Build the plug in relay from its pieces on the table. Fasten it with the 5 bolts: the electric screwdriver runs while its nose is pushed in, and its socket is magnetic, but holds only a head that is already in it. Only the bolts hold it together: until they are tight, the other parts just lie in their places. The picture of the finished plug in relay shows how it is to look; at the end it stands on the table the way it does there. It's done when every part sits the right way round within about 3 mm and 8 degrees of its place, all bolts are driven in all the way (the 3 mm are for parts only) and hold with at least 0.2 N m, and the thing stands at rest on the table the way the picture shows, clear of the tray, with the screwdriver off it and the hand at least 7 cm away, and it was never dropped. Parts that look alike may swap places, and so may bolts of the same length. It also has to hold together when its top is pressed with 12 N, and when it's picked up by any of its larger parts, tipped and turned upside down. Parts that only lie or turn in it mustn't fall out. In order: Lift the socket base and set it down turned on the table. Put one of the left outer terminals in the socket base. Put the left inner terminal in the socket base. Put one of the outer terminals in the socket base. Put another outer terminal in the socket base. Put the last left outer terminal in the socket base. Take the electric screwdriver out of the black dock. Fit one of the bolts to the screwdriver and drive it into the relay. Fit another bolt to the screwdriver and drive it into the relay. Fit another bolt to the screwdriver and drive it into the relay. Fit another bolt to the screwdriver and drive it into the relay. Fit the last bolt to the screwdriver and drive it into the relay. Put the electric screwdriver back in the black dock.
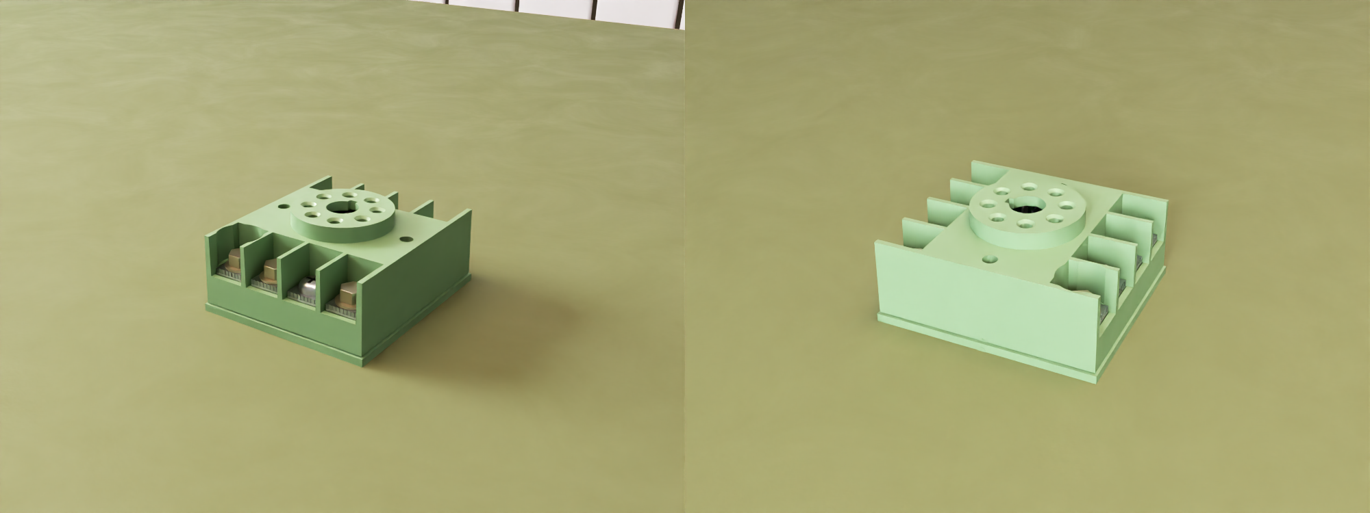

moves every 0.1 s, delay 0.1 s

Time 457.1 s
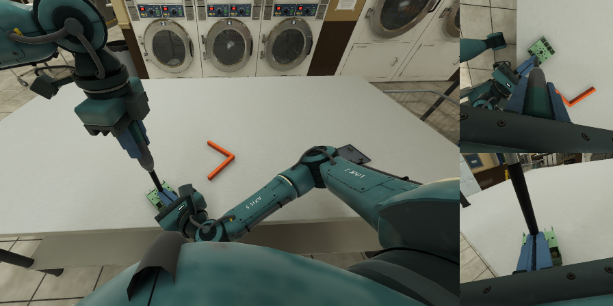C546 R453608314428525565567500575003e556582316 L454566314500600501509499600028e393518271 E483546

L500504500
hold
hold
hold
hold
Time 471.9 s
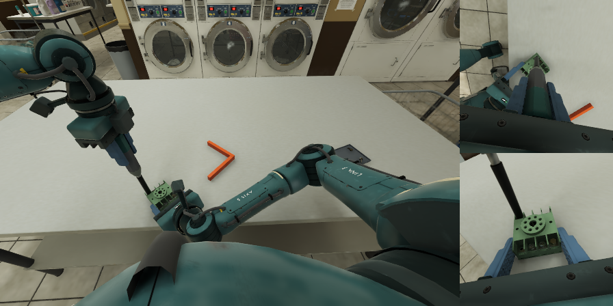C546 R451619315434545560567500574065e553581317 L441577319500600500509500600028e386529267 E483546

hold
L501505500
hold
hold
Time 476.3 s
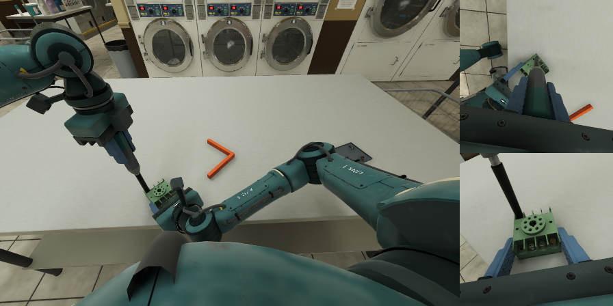C546 R451616315434545560567500574065e553580318 L441575319499600500509500600028e387536269 E483546

hold
hold
hold
hold
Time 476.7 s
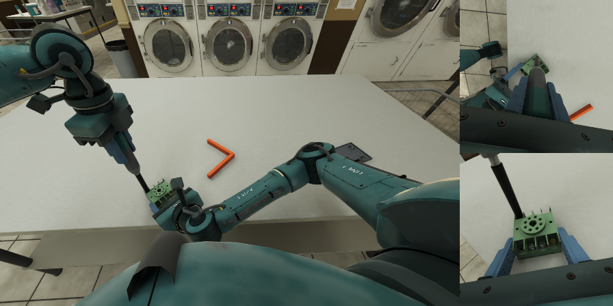C546 R451616315434545560567500574065e553580318 L441575319499600501509500600028e387536269 E483546

hold
hold
hold
hold
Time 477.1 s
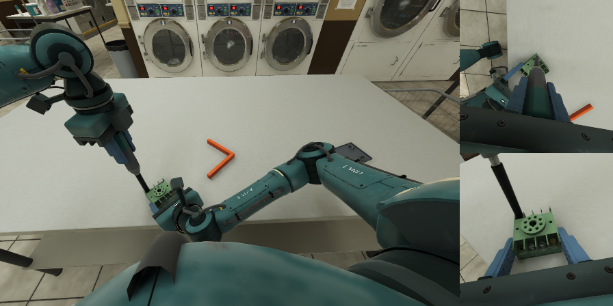C546 R451616315434545560567500574065e553580318 L441575319499600501509499600028e387536269 E483546

hold
hold
hold
L501505500
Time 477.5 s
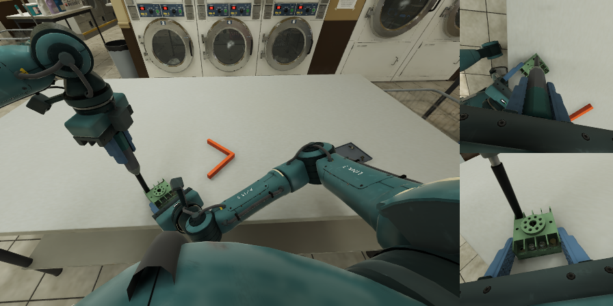C546 R451616315434545560567500574065e553580318 L441575319499600501509499600028e387536269 E483546

hold
hold
L500506500
L500506500
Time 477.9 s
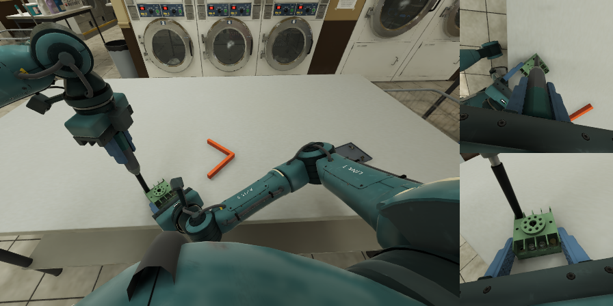C546 R451616315434545560567500574065e553580318 L441575319499600501509499600028e387536269 E483546

hold
hold
hold
hold
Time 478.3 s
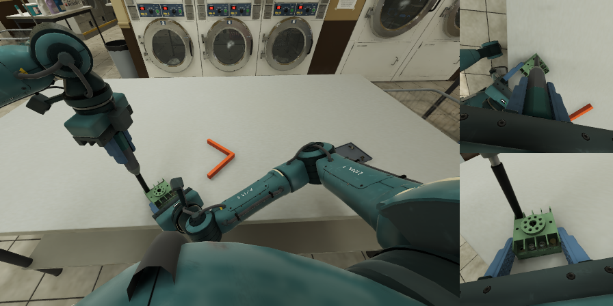C546 R451616316434545560567500574065e553580318 L441575319500600501509499600028e387536269 E483546

hold
hold
hold
hold
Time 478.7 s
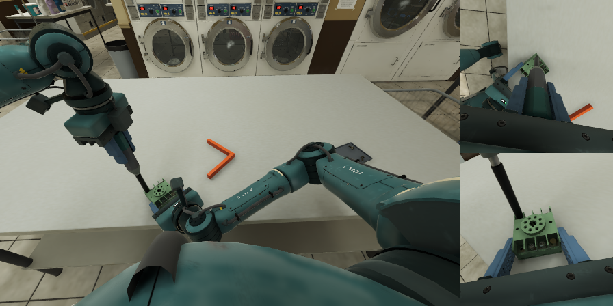C546 R451616316434545560567500574065e553580318 L440575319500600501509499600028e387536269 E483546

Le502517502
hold
hold
hold
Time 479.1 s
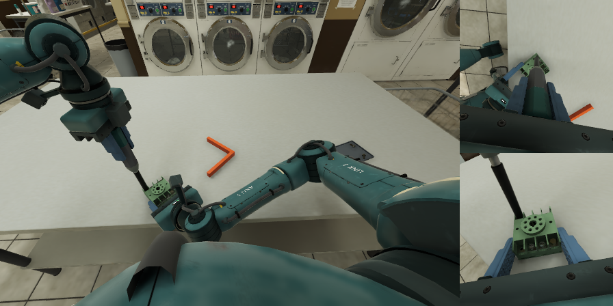C546 R451613315434545560567500574065e553579319 L441573319499600500509500600028e387537270 E483546

hold
hold
L501507500
hold
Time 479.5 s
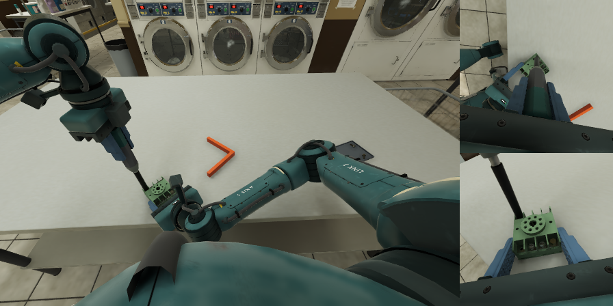C546 R451614316434545560567500574065e553579319 L441573319500600501509499600028e387537269 E483546

hold
hold
hold
hold
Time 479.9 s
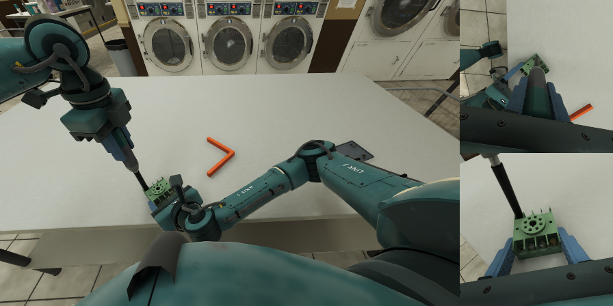C546 R451614316434545560567500574065e553579319 L441573319499600501509499600028e387537270 E483546

hold
hold
hold
hold
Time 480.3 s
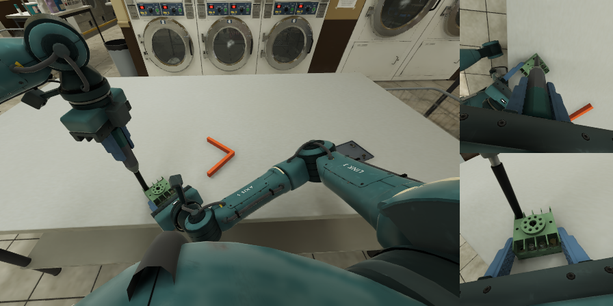C546 R451614316434545560567500574065e553579319 L441573319499600501509499600028e387537270 E483546

hold
hold
L500508500
hold
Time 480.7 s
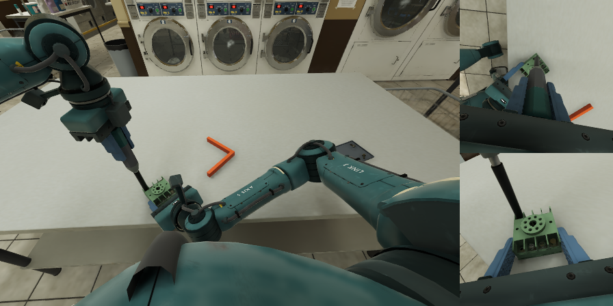C546 R451614316434545560567500574065e553579319 L441573319499600501509500600028e387537270 E483546

L500507500
hold
hold
L500508500
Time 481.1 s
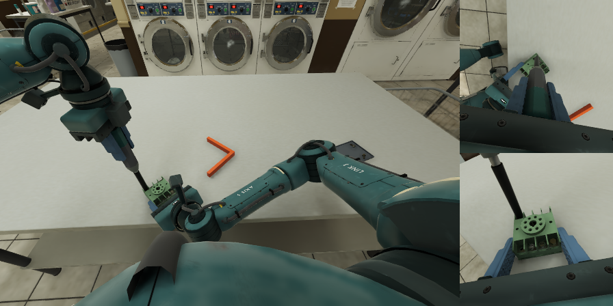C546 R451614316434545560567500574065e553579319 L441573319500600501509500600028e387537270 E483546

L500507500
hold
hold
hold
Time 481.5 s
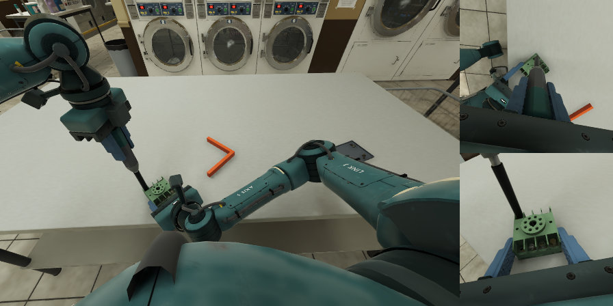C546 R451614316434545560567500574065e553579319 L441573319500600501509499600028e387537270 E483546

hold
hold
hold
hold
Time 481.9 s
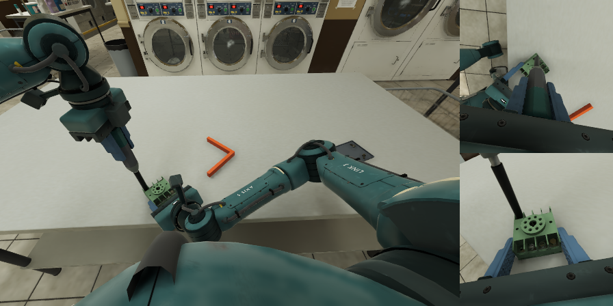C546 R451614316434545560567500574065e553579319 L441573319500600501509499600028e387537270 E483546

hold
Le501514502
hold
hold
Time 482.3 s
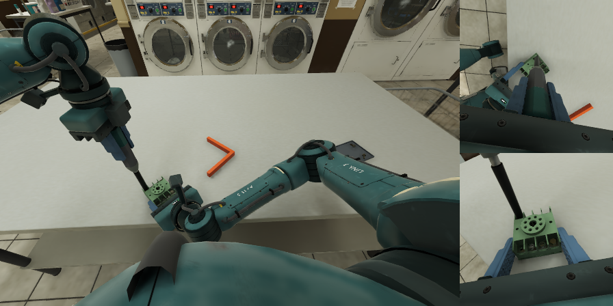C546 R451613316434545560567500574065e553579319 L441572319500600501509499600028e388538270 E483546

L500506500
L500505500
hold
hold
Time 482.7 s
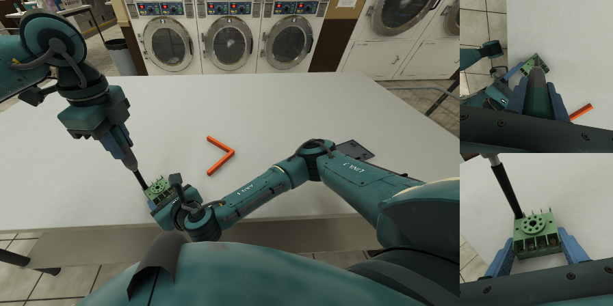C546 R451612315434545560567500574065e553578319 L441572319500600500509500600028e388539270 E483546

L501506500
hold
L500507500
L500506500
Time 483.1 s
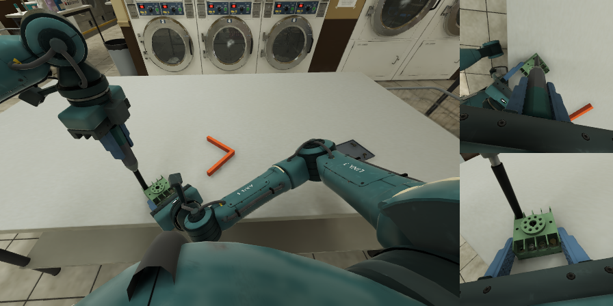C546 R451612316434545560567500574065e553578319 L441572319500600500509500600028e388539270 E483546

hold
L500505500
hold
hold
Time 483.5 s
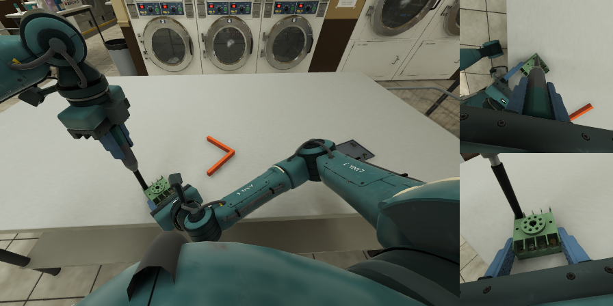C546 R451612316434545560567500574065e553578319 L441572319500600501509499600028e388539270 E483546

hold
L500506500
hold
hold
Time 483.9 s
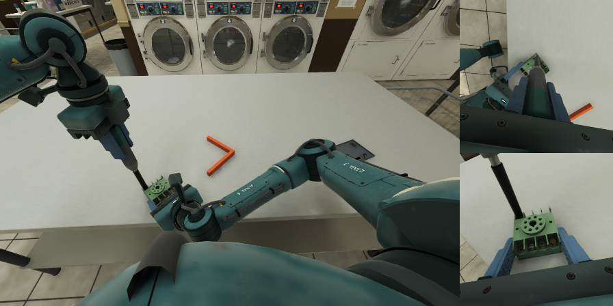C546 R451612315434545560567500574065e553578319 L441572319500600500509500600028e388539270 E483546

L501505500
hold
L500506500
hold
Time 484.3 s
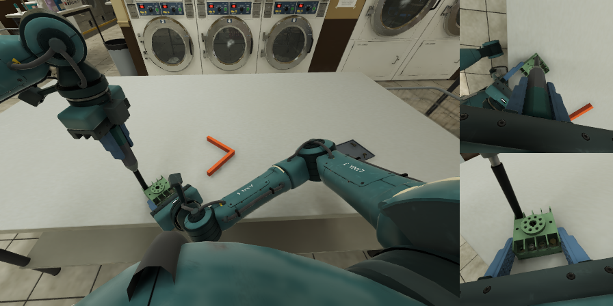C546 R451612316434545560567500574065e553578319 L441572319500600501509499600028e388539270 E483546

hold
hold
hold
L500505500
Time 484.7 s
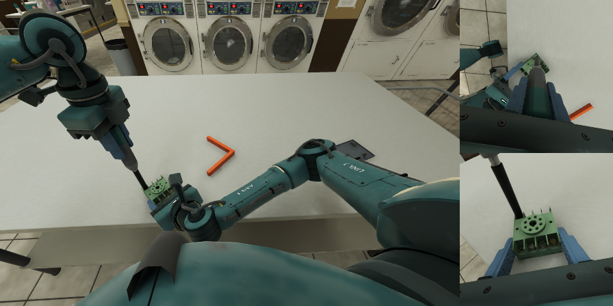C546 R451612316434545560567500574065e553578319 L441572319500600501509499600028e388539270 E483546

hold
hold
hold
hold
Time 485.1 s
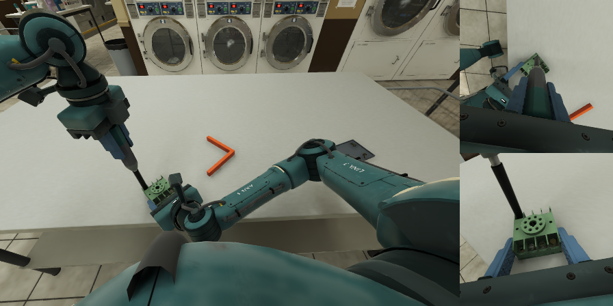C546 R451612315434545560567500574065e553578319 L441572319500600501509499600028e388539270 E483546

hold
Le501509501
hold
hold
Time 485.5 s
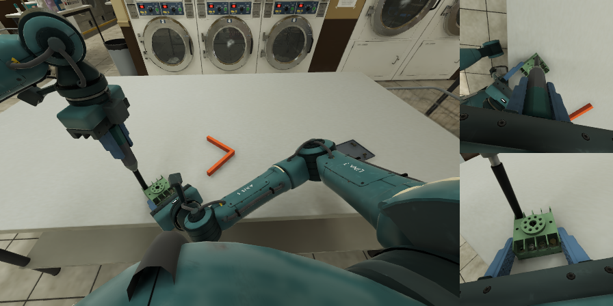C546 R451612316434545560567500574065e553578319 L441571319500600501509499600028e388539270 E483546

hold
hold
hold
hold
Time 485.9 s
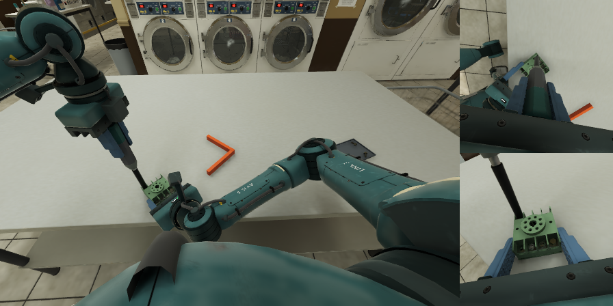C546 R451611315434545560567500574065e553578319 L441570319500600500509500600028e388539270 E483546

L500506500
hold
hold
hold
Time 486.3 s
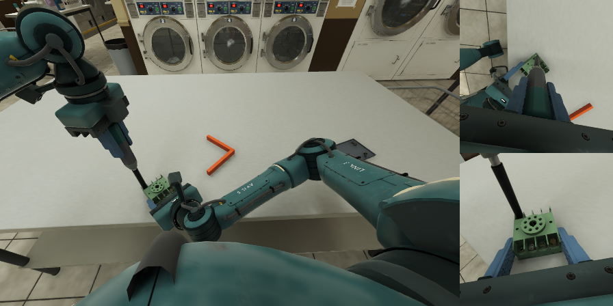C546 R451611316434545560567500574065e553578319 L441570319500600501509499600028e388539270 E483546

hold
hold
hold
hold
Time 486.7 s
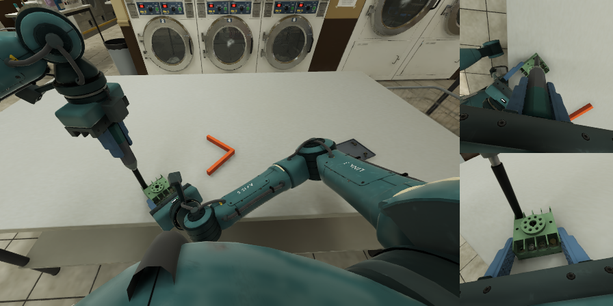C546 R451611315434545560567500574065e553578319 L441570319500600500509500600028e388539270 E483546

hold
hold
L501505500
hold
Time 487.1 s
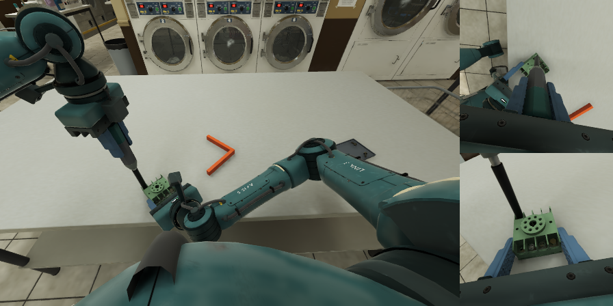C546 R451611316434545560567500574065e553578319 L441570319500600501509499600028e388539270 E483546

L500506500
hold
hold
hold
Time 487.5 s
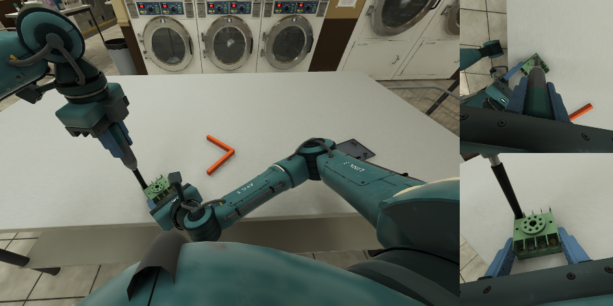C546 R451611316434545560567500574065e553578319 L441570319500600500509500600028e388539270 E483546

hold
hold
L500505500
hold
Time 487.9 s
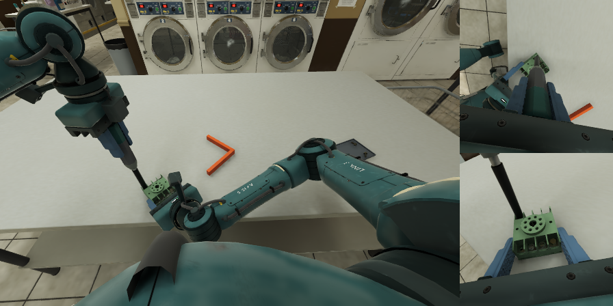C546 R451611315434545560567500574065e553578319 L441570319500600500509500600028e388539270 E483546

hold
hold
L500506500
hold
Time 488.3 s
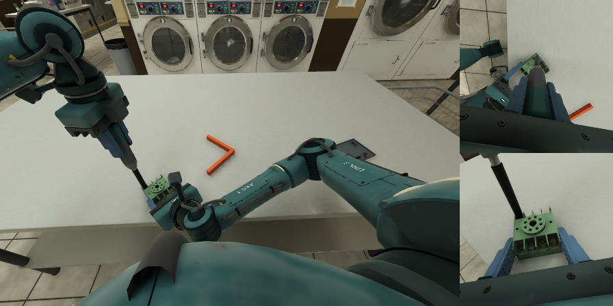C546 R451611315434545560567500574065e553578319 L441570319500600501509499600028e388539270 E483546

hold
hold
Le501507501
hold
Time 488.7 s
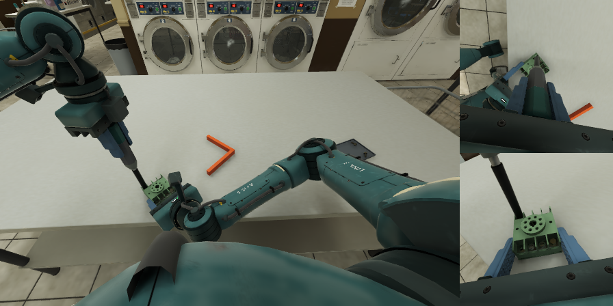C546 R451611315434545560567500574065e553578319 L441570319500600501509499600028e388539270 E483546

hold
L500507500
hold
hold
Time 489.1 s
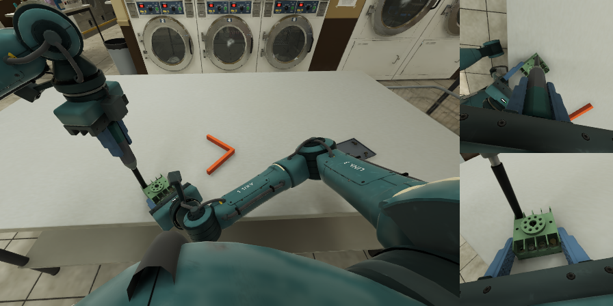C546 R451610316434545560567500574065e553578319 L441570319500600500509500600028e388540271 E483546

hold
hold
hold
hold
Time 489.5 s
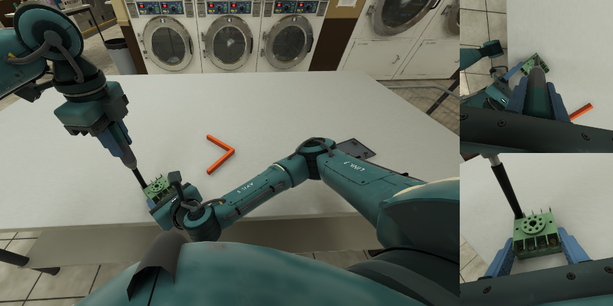C546 R451610316434545560567500574065e553578319 L441570319500600501509499600028e388540271 E483546

L500508500
hold
L500507500
hold
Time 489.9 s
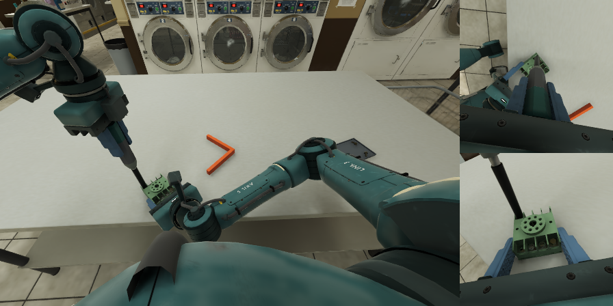C546 R451610316434545560567500574065e553578319 L441570319500600501509499600028e388540271 E483546

hold
hold
hold
hold
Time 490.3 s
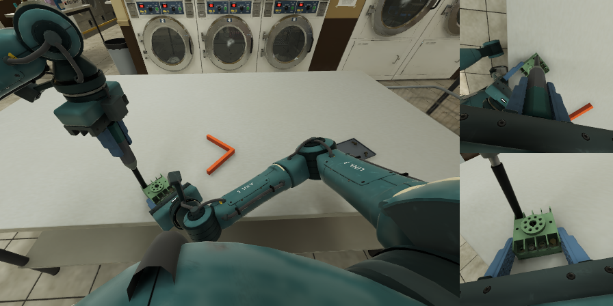C546 R451610316434545560567500574065e553578319 L441570319500600501509499600028e388540271 E483546

hold
L500508500
hold
L500507500
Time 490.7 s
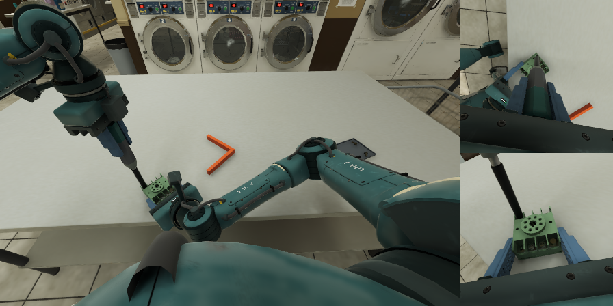C546 R451610316434545560567500574065e553578319 L441570319500600501509499600028e388540271 E483546

hold
hold
hold
hold
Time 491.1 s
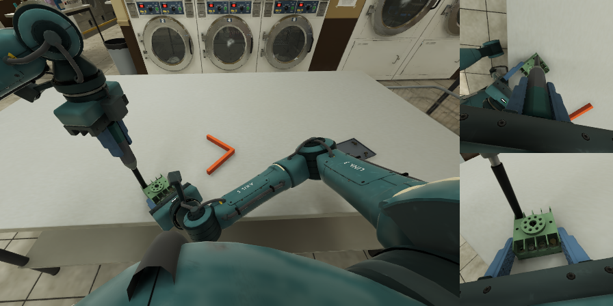C546 R451610316434545560567500574065e553578319 L441570319500600501509499600028e388540271 E483546

L500508500
hold
L500507500
hold
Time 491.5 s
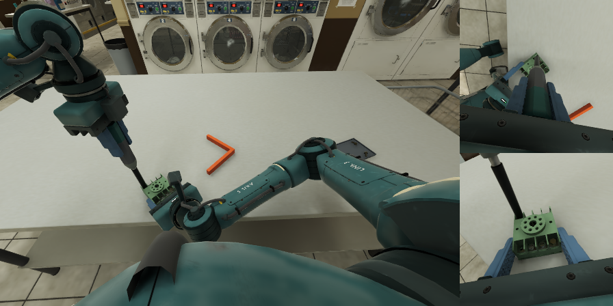C546 R451610316434545560567500574065e553578319 L441570319500600501509499600028e388540271 E483546

hold
hold
hold
hold
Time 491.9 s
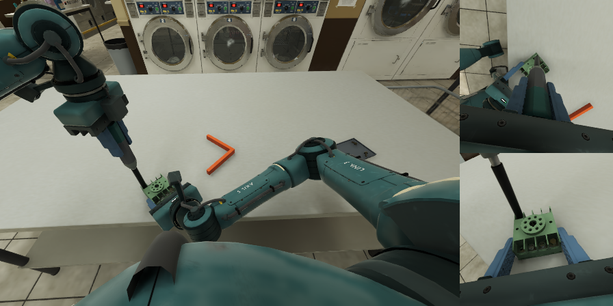C546 R451610316434545560567500574065e553578319 L441570319500600501509499600028e388540271 E483546

hold
hold
hold
hold
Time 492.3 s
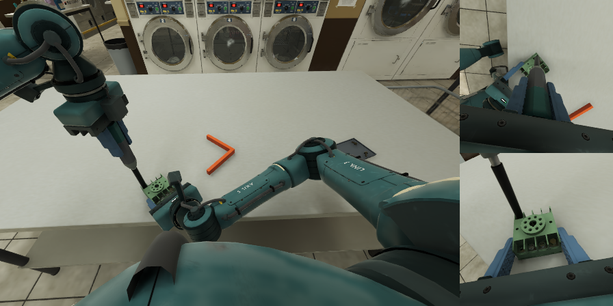C546 R451610316434545560567500574065e553578319 L441570319500600501509499600028e388540271 E483546

hold
L500506500
hold
hold
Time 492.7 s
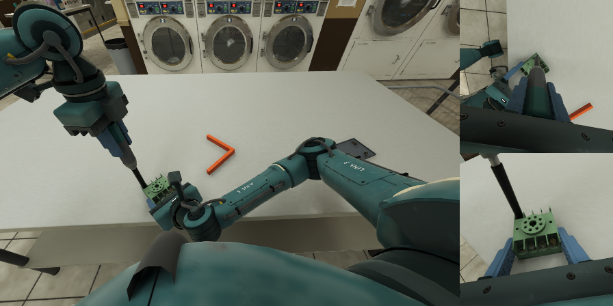C546 R451610316434545560567500574065e553578319 L441570319500600501509499600028e388540271 E483546

hold
hold
hold
hold
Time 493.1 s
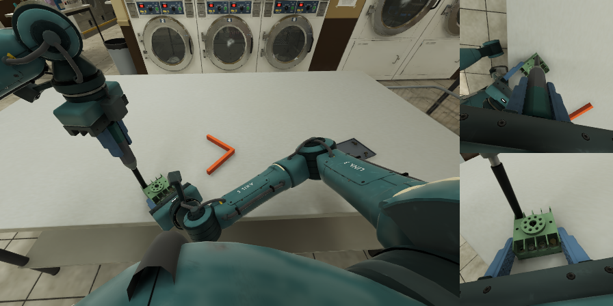C546 R451610316434545560567500574065e553578319 L441570319500600501509499600028e388540271 E483546

hold
hold
hold
hold
